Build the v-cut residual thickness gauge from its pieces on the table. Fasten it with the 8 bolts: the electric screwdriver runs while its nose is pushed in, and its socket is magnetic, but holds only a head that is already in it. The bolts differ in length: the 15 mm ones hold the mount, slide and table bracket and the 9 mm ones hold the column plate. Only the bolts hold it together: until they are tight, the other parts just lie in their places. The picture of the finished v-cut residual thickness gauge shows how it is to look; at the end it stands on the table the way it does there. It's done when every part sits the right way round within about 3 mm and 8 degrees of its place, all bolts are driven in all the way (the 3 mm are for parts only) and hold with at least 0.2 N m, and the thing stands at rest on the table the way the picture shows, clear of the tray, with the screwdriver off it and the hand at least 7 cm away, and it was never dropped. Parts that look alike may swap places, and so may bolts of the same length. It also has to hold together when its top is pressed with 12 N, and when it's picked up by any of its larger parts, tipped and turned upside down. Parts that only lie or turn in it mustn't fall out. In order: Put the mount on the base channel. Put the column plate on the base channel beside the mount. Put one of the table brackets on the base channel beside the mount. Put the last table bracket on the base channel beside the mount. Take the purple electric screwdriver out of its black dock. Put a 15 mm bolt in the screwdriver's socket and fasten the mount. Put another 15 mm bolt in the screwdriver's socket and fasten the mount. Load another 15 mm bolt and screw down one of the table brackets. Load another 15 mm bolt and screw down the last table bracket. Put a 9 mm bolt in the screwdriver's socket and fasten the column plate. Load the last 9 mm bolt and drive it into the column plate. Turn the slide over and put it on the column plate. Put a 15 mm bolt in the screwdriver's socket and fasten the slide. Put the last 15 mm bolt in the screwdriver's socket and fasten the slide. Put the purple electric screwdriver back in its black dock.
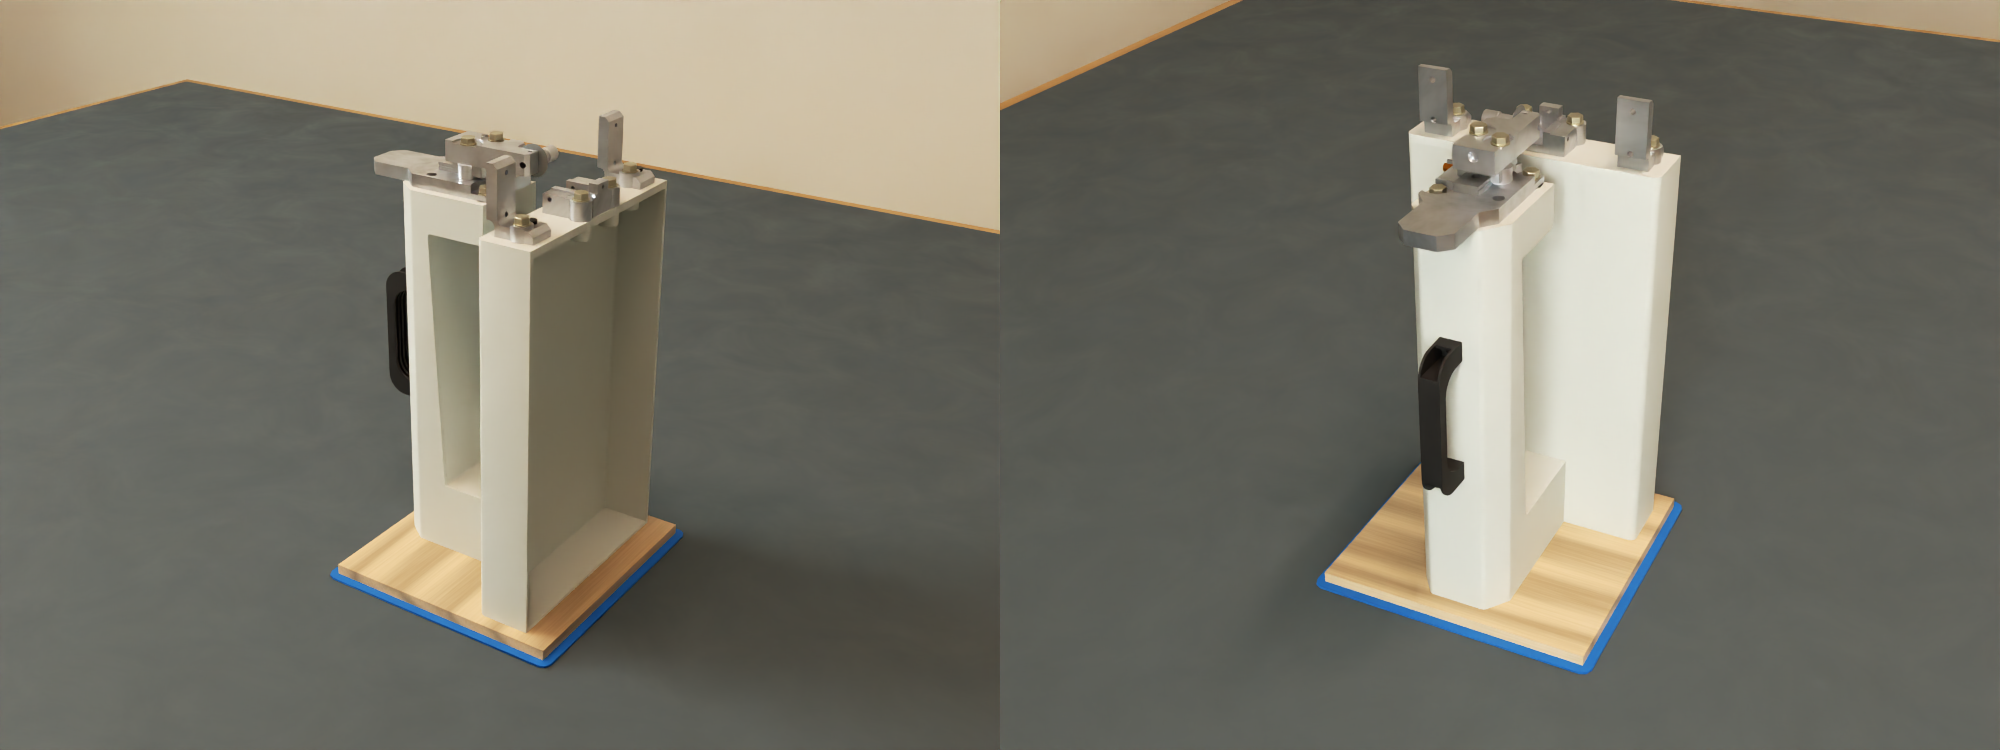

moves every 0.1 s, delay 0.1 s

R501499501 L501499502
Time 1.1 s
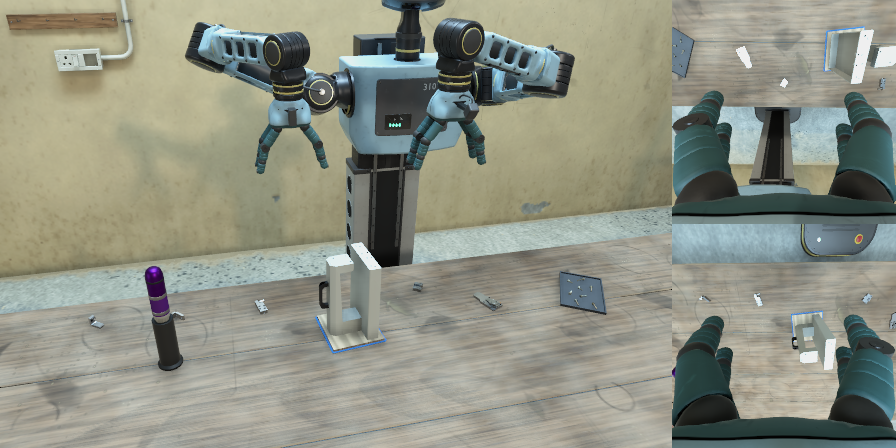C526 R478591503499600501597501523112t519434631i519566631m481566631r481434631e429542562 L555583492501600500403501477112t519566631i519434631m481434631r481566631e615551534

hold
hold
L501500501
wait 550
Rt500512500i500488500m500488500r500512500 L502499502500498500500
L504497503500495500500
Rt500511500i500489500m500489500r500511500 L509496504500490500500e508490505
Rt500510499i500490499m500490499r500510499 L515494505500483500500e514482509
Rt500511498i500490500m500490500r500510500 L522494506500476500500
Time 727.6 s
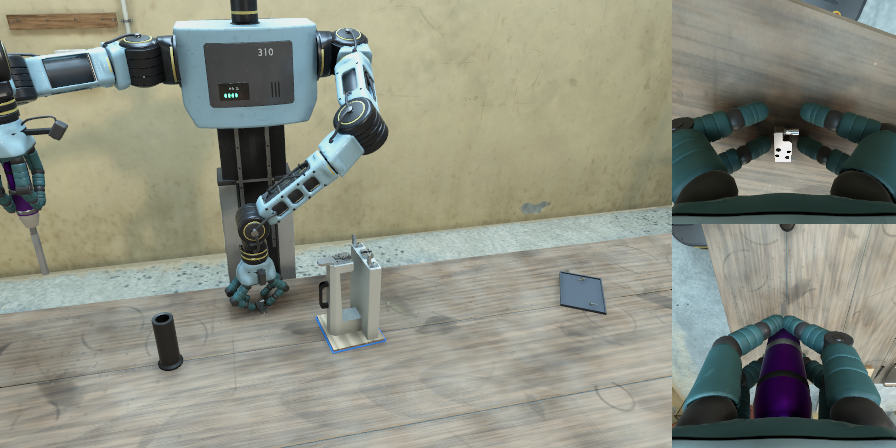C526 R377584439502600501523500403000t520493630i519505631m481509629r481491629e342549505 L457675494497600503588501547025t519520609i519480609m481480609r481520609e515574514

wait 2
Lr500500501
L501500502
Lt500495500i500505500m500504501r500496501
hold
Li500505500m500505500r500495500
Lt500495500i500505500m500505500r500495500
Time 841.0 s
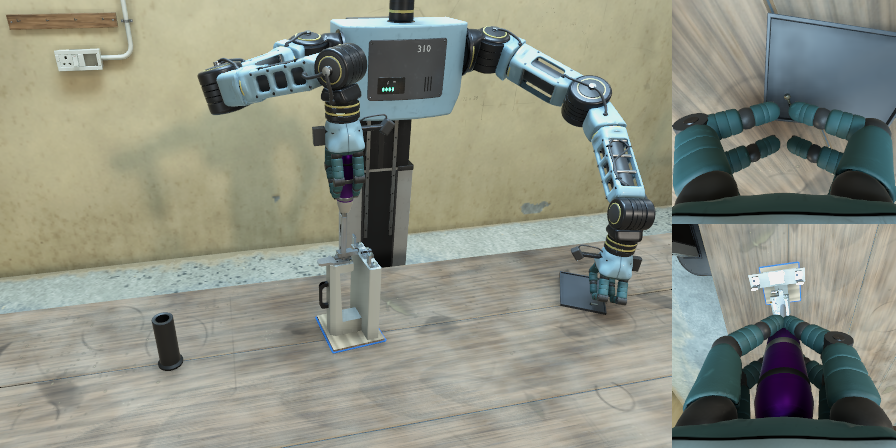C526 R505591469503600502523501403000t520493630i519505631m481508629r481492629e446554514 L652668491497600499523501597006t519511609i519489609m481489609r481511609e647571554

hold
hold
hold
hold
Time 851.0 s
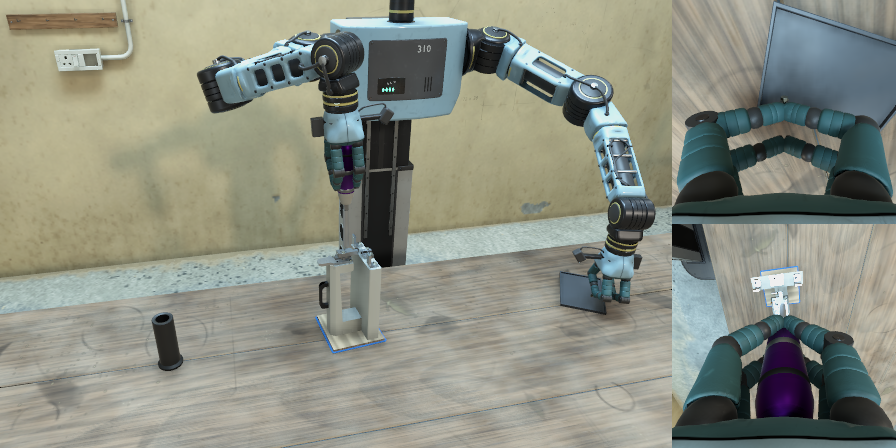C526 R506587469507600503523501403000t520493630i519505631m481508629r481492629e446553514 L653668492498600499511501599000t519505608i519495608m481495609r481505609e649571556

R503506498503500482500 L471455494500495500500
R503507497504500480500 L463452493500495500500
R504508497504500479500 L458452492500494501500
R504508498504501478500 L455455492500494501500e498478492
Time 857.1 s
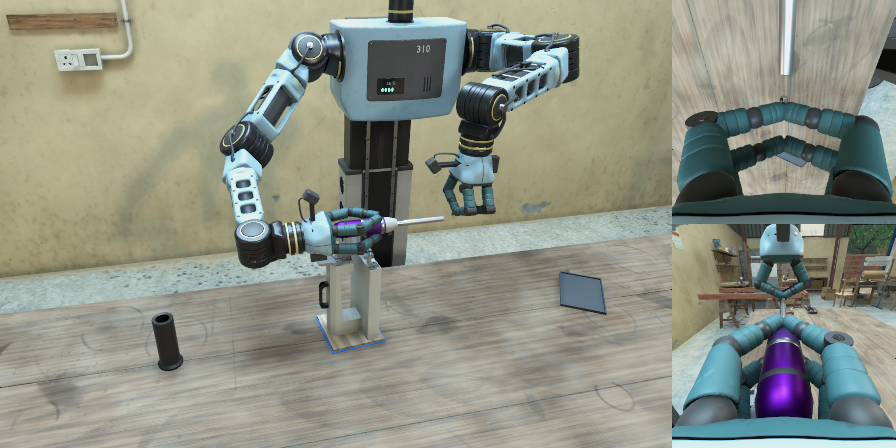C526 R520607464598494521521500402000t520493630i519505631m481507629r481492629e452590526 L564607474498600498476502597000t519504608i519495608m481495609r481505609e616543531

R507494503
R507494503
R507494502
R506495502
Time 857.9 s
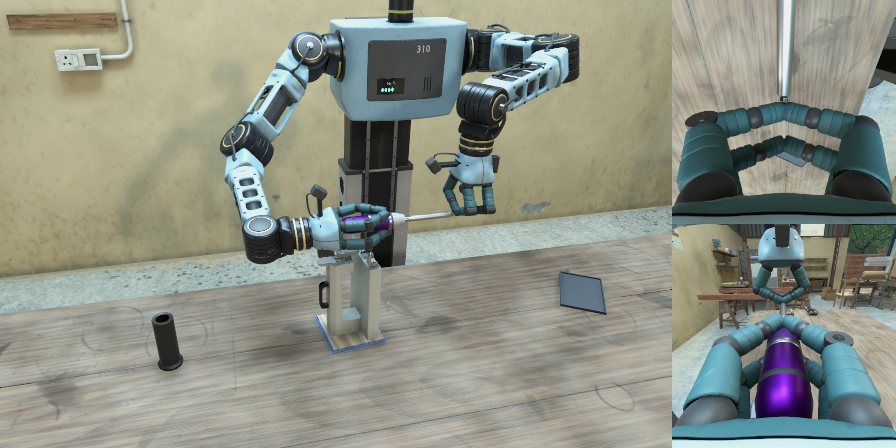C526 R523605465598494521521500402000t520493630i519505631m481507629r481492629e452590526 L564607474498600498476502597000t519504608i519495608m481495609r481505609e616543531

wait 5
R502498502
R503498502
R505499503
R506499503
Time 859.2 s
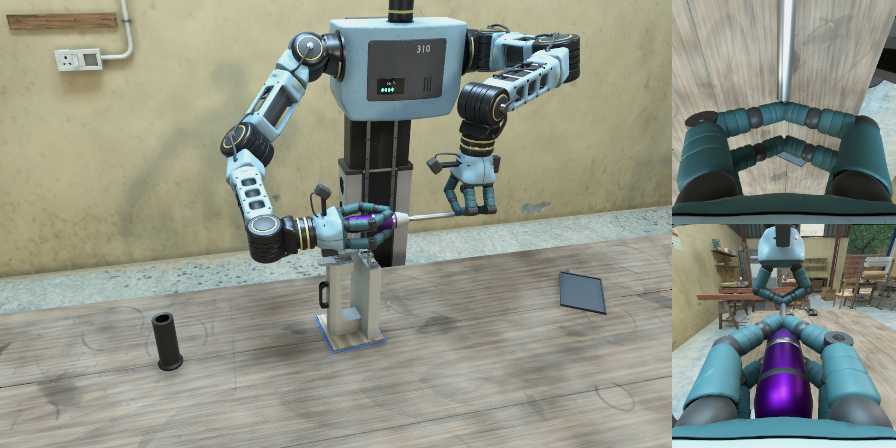C526 R525605465598494521521500402000t520493630i519505631m481507628r481492629e452590527 L565607474498600498476502597000t519505608i519495608m481495609r481505609e616543531

hold
hold
hold
hold
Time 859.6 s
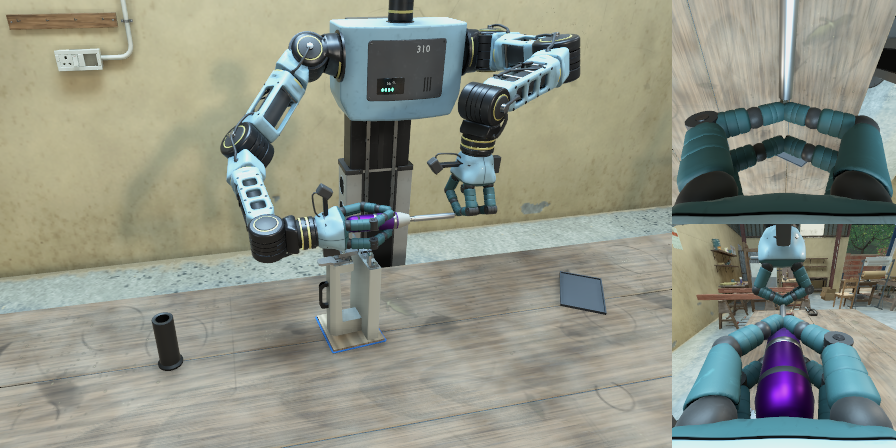C526 R526605466598494521521500402000t520493630i519505631m481507628r481492629e452591527 L565607474498600498476502597000t519505608i519495608m481495609r481505609e616543532

R503498502
R500498502
R499498502
hold
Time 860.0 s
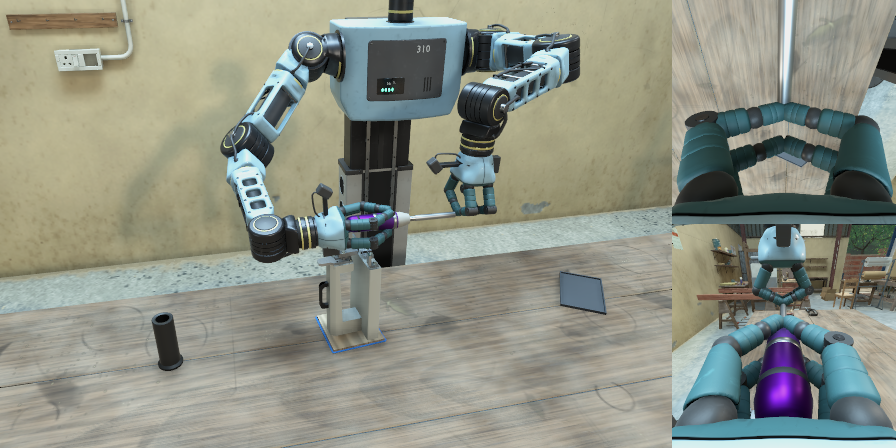C526 R525605465598494521521499402000t520493630i519505631m481507628r481492629e452591527 L565607474498600498476502597000t519505608i519495608m481495609r481505609e616543532

R501499502
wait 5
Lt500495496i500508494m500508494r500492494
Lt500499499i500502498m500503498r500497498
Lt500501500i500499500m500499500r500501500
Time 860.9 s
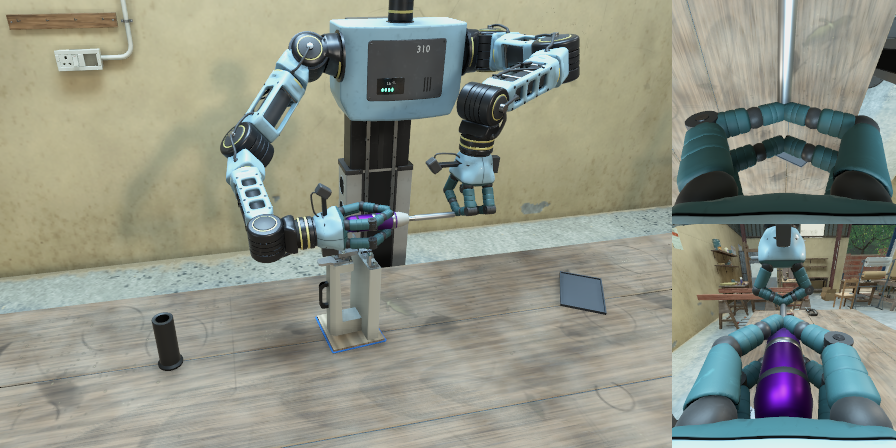C526 R525605465598494521521500402000t520493630i519505631m481507628r481492629e452590527 L564607474498600498476502597000t519505608i519495608m481495609r481505609e616543531

Lt500504500i500496500m500497500r500503500
Lt500505500i500495500m500495499r500504499
hold
Lt500503500
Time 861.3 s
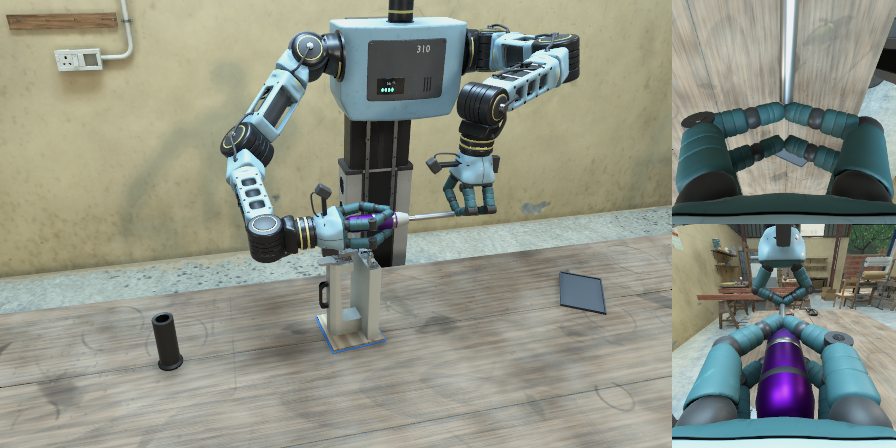C526 R525605465598494521521500402000t520493630i519505631m481507628r481492629e452590527 L564607474498600498476502597000t519508608i519492608m481492609r481508609e616543531

Lm500499500r500501500
hold
R500499501
R498499501
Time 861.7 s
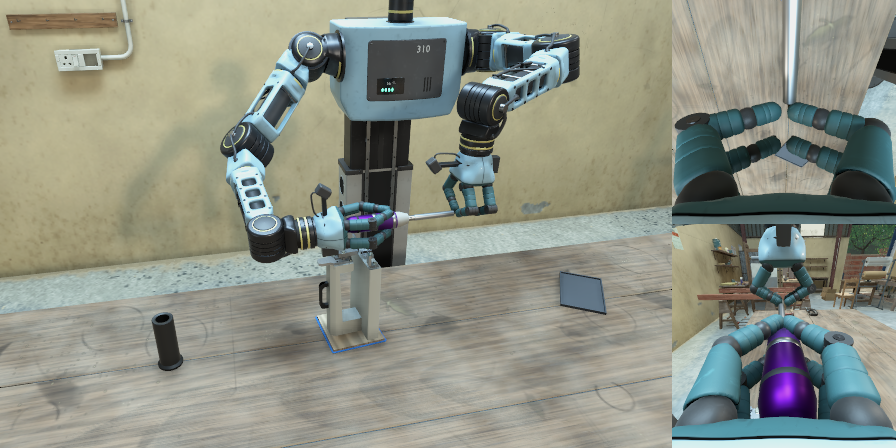C526 R525605465598494521521500402000t520493630i519505631m481507628r481492629e452590527 L564607474498600498476502597004t519510608i519490608m481489608r481510608e616543531

R495499500 Lt500501501
R492498499 Li500499500
R490497499499500502500 Lt500500501r500501501
R490494500498500505500 Li500499501
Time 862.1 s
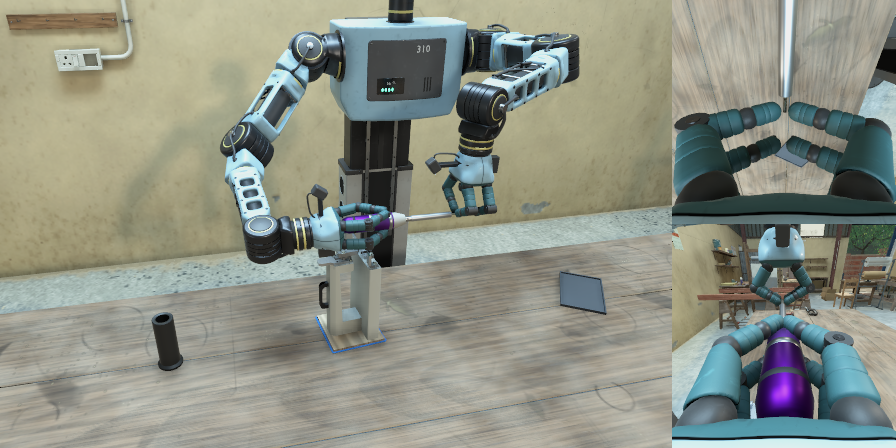C526 R523605465598494521521500402000t520493630i519505631m481507628r481492629e452590527 L564607474498600498476502597005t519511609i519490608m481489608r481510608e616543531

R491491501497500510500
R494488502497500514500
R495486502496501518500
R496484503495501520500
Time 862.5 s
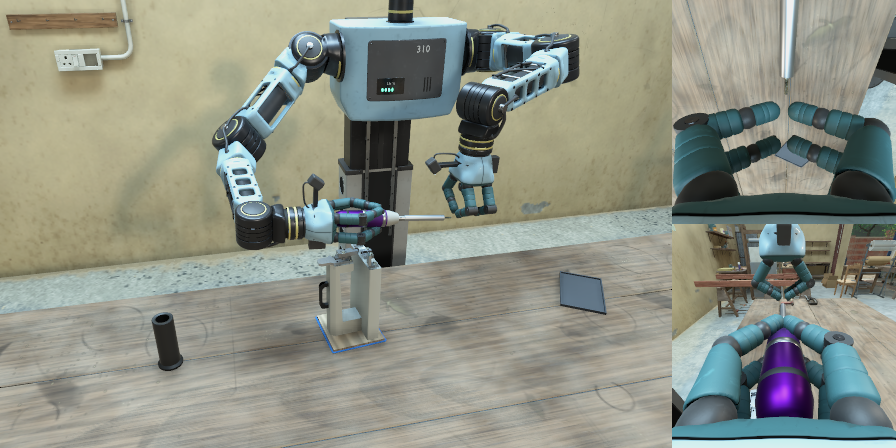C526 R520603464598507521521499402000t520493630i519505631m481507628r481492629e448587527 L564607474498600498476502597006t519511609i519489609m481489608r481511609e616543531

R496483504495500521500
R496483504495500522500
R496484505495500522500
R495483504495500522500
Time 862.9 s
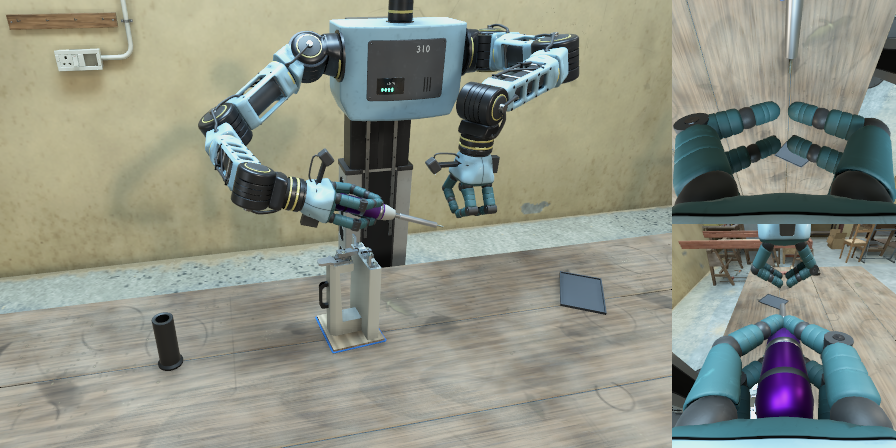C526 R518599465593533519521499402000t520493630i519505631m481507628r481492629e441580527 L564607474498600498476502597006t519511609i519489609m481489608r481511609e616543531

R495483506495500521500
R495483506495500521500
R494484507495500522500
R494484506496500522500
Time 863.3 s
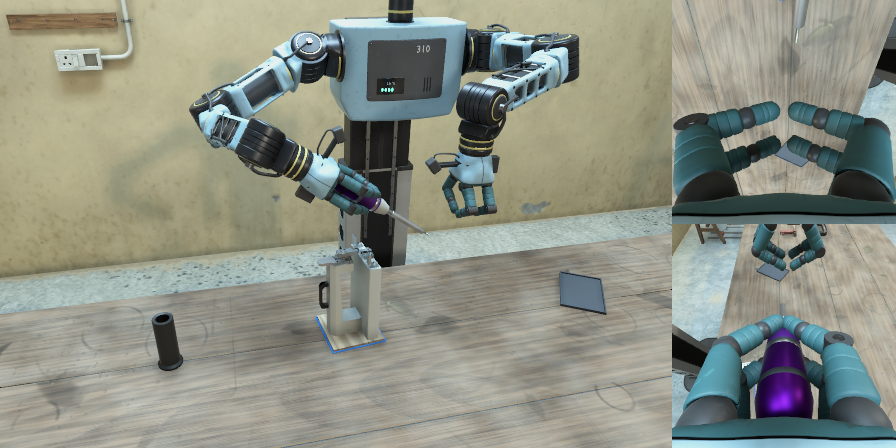C526 R516594467581556516521498402000t520493630i519505631m481507628r481492629e437572526 L564607474498600498476502597006t519511609i519489609m481489608r481511609e616543531

R494484506496500522500
R495484505496500521500
R494485505495499521500
R494486506495499522500
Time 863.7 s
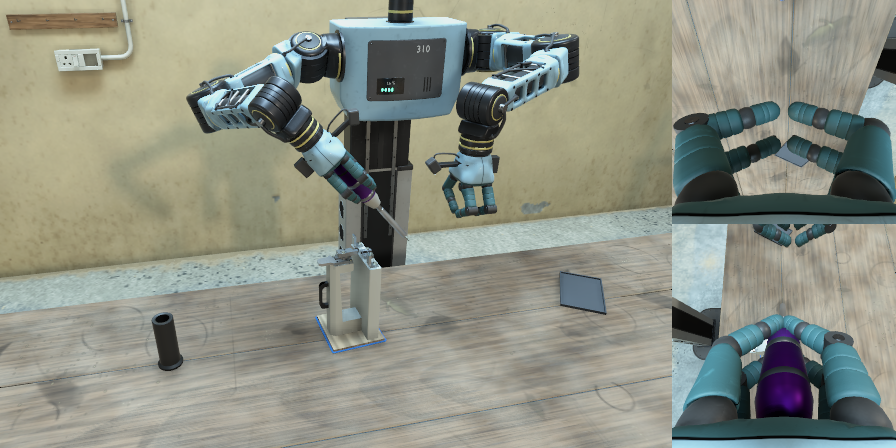C526 R513589468561578512522499402000t520493630i519505631m481507628r481492629e437565523 L564607474498600498476502597006t519511609i519489609m481489608r481511609e616543531

R495486507495499522500
R495486507495500522500
R495487507495500522500
R494488507496500522500
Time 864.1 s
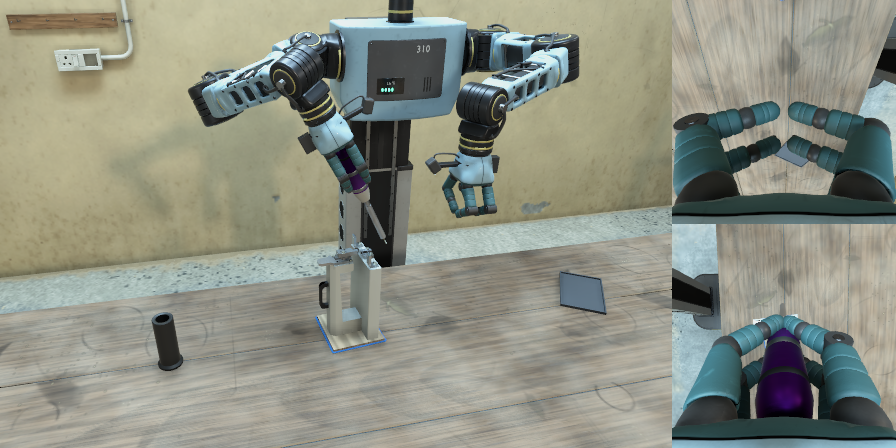C526 R510586470539592507523498403000t520493630i519505631m481507628r481492629e440560519 L564607474498600498476502597006t519511609i519489609m481489608r481511609e616543531

R494489507496500522500
R494491507496500521500
R495494507496500518500e509485491
R495498506497499515500
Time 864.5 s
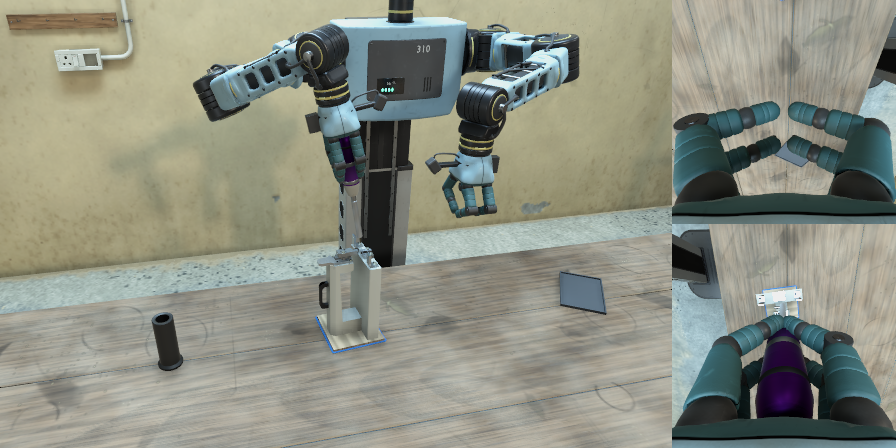C526 R507583471515599502523499403000t520493630i519505631m481507628r481492629e444556516 L564607474498600498476502597006t519511609i519489609m481489608r481511609e616543531

R496502505498499510500e503489497
R498505504499499506500
R500505502
R501504502
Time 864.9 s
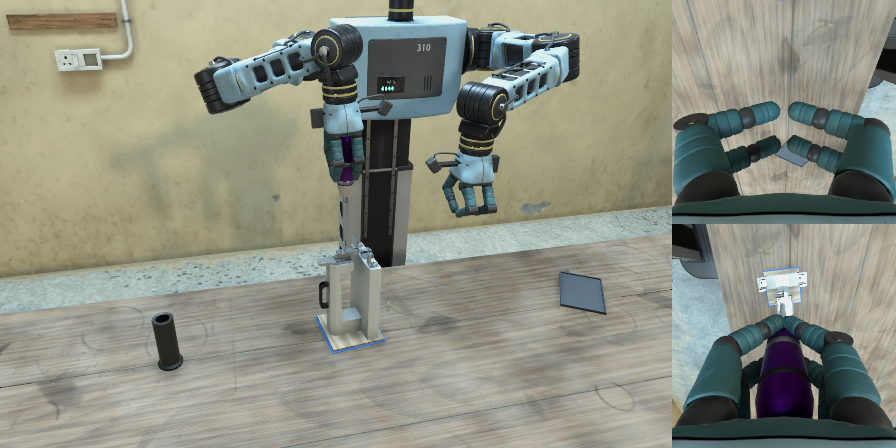C526 R505584472506600501523499403000t520493630i519505631m481507628r481492629e444554515 L564607474498600498476502597006t519511609i519489609m481489608r481511609e616542531

hold
hold
hold
hold
hold
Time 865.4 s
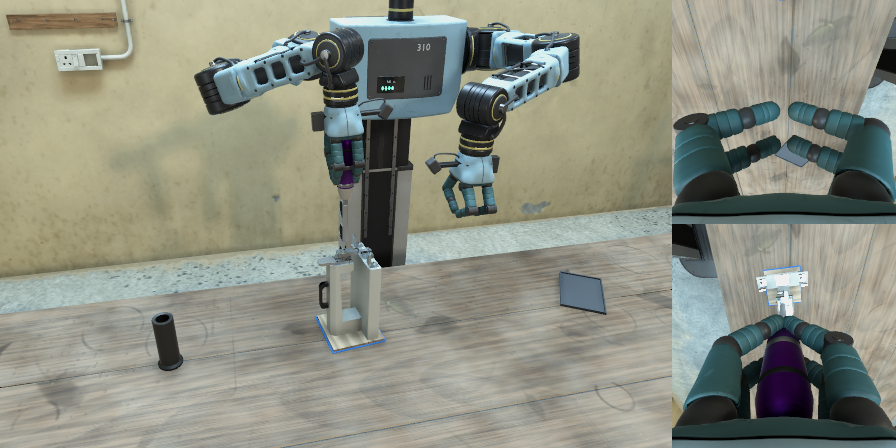C526 R505585472505600501524499403000t520493630i519505631m481507628r481492629e444554515 L564607474498600498476502597006t519511609i519489609m481489608r481511609e616542531

hold
hold
hold
hold
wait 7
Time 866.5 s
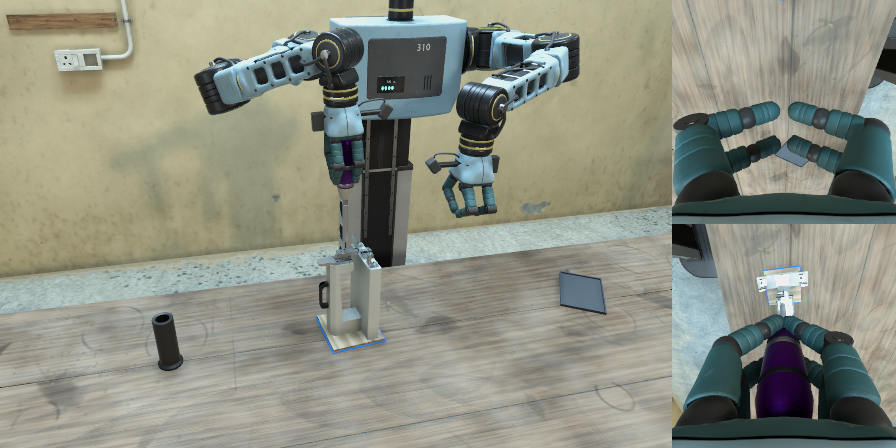C526 R505585472506600501524499403000t520493630i519505631m481507628r481492629e444554515 L564607474498600498476502597006t519511609i519489609m481489608r481511609e616542531

hold
hold
hold
hold
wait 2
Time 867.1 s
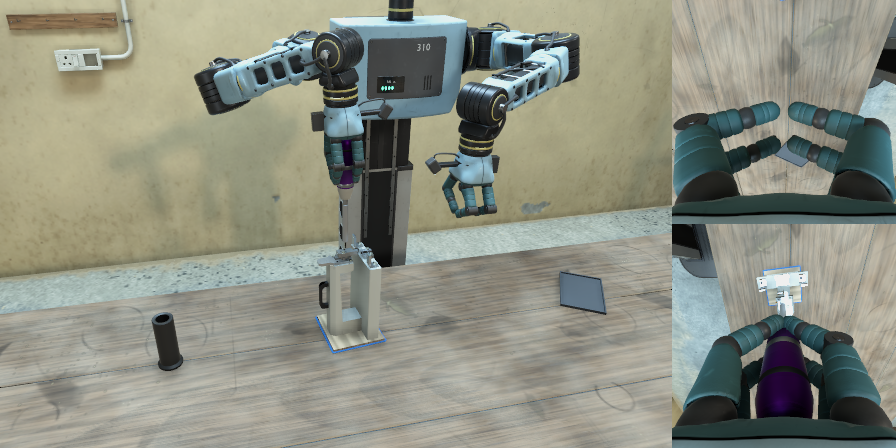C526 R505585472506600501524499403000t520493630i519505631m481507628r481492629e444554515 L564607474498600498476502597006t519511609i519489609m481489608r481511609e616542531

hold
hold
hold
hold
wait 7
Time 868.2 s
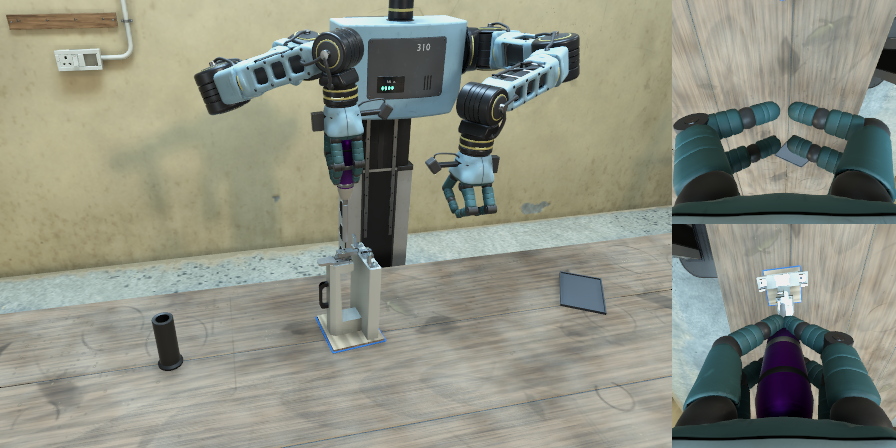C526 R505585472506600501524499403000t520493630i519505631m481507628r481492629e444554515 L564607474498600498476502597006t519511609i519489609m481489608r481511609e616542531

hold
hold
R500499501
R499500501
R498500501
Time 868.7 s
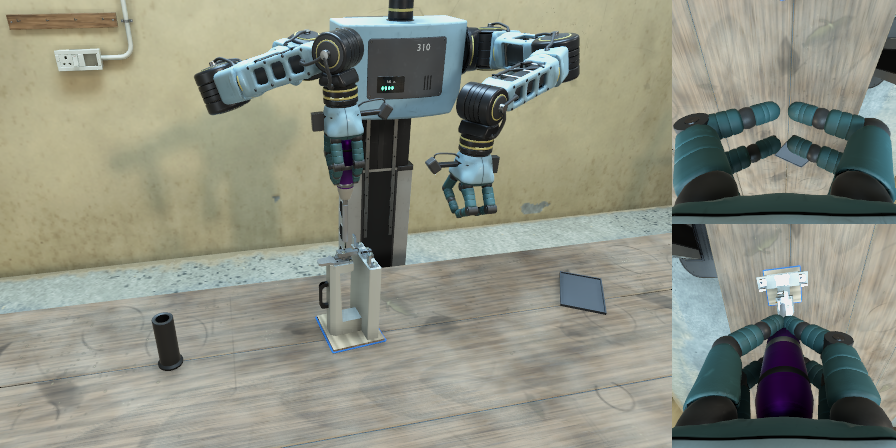C526 R505585472506600501524499403000t520493630i519505631m481507628r481492629e444554515 L564607474498600498476502597006t519511609i519489609m481489608r481511609e616542531

hold
R500499502
hold
hold
hold
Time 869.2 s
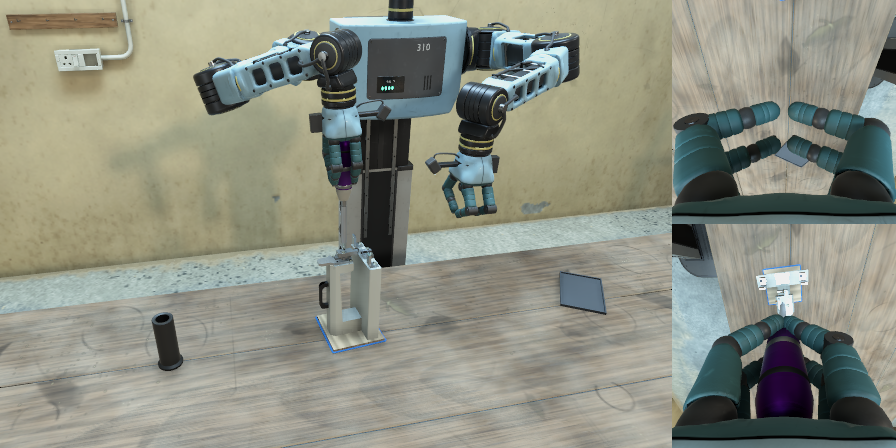C526 R505586472506600501524499403000t520493630i519505631m481507628r481492629e444554516 L564607474498600498476502597006t519511609i519489609m481489608r481511609e616542531

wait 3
R502499502
R502500502
R502501502
R501502502
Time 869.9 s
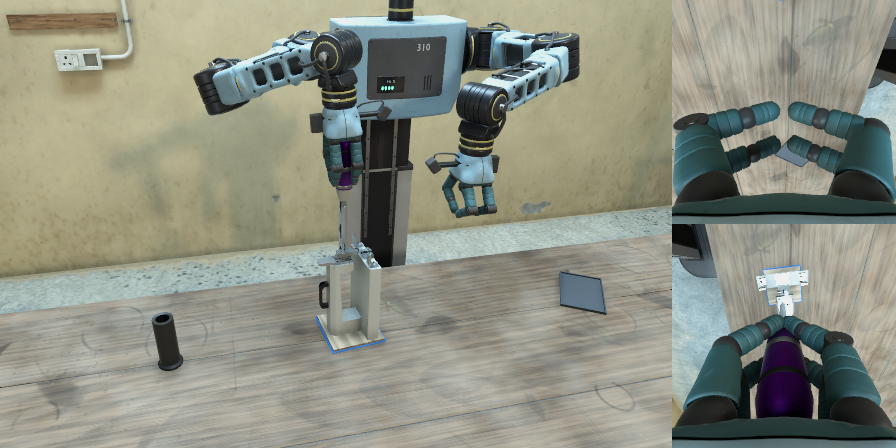C526 R505586472506600501524499403000t520493630i519505631m481507628r481492629e444555516 L564607474498600498476502597006t519511609i519489609m481489608r481511609e616542531

R500503502
R500504502
R501503502
R501502502
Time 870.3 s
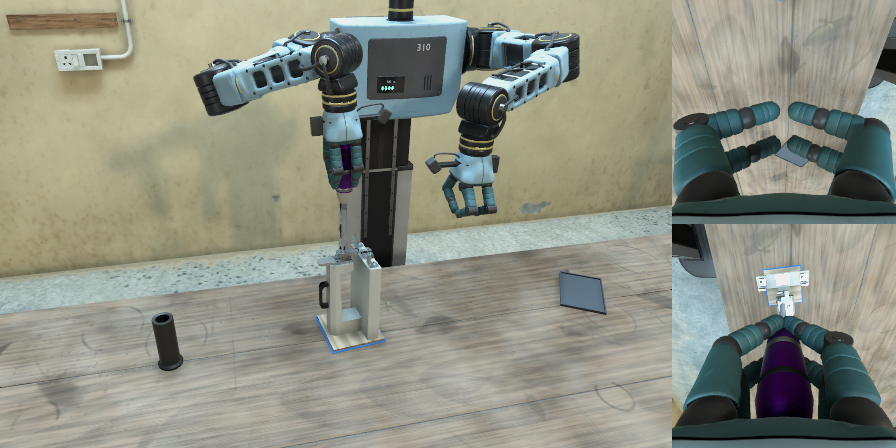C526 R505588472506600501524499403000t520493630i519505631m481507628r481492629e444555516 L564607474498600498476502597006t519511609i519489609m481489608r481511609e616542531

R501501501
R501500501
hold
hold
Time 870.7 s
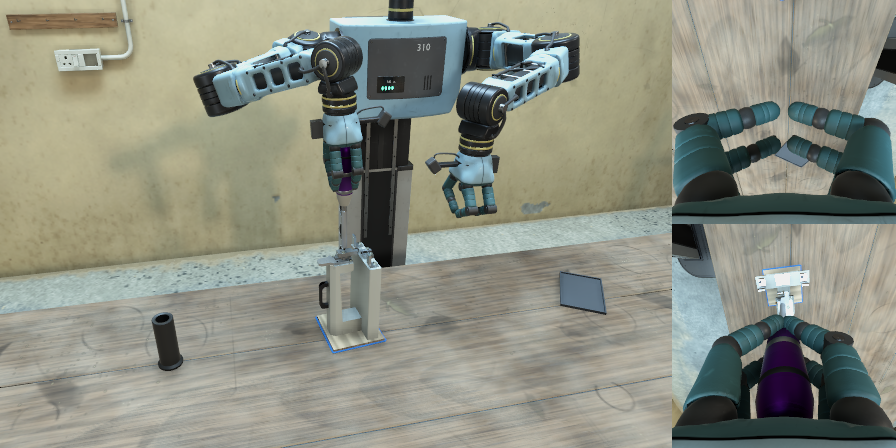C526 R505589472506600501524499403000t520493630i519505631m481507628r481492629e444555516 L564607474498600498476502597006t519511609i519489609m481489608r481511609e616542531

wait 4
R501501502
R501502502
R501503502
R501503501500501501500
R501503501
hold
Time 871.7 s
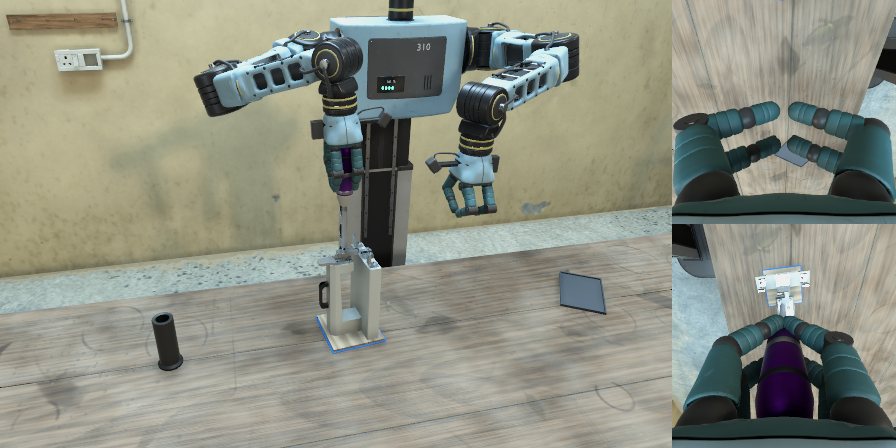C526 R505589472505600500523499403000t520493630i519505631m481507628r481492629e444556516 L564607474498600498476502597006t519511609i519489609m481489608r481511609e616542531

hold
hold
hold
R501503501
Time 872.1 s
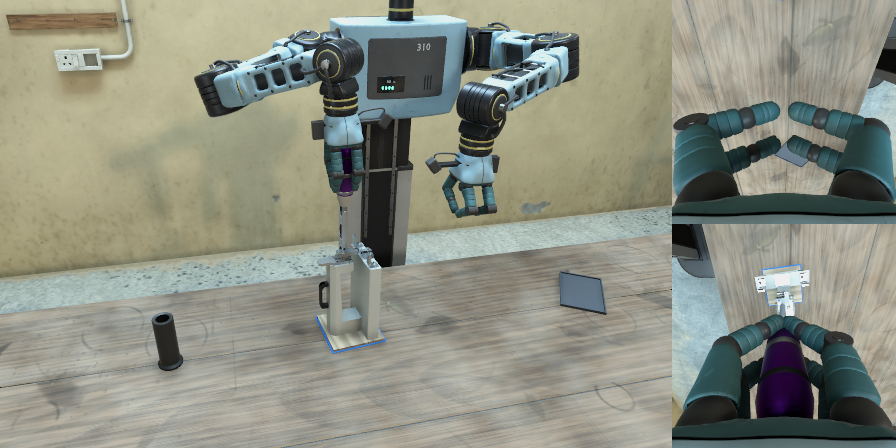C526 R505589472505600500523499403000t520493630i519505631m481507628r481492629e444556516 L564607474498600498476502597006t519511609i519489609m481489608r481511609e616542531

hold
hold
hold
hold
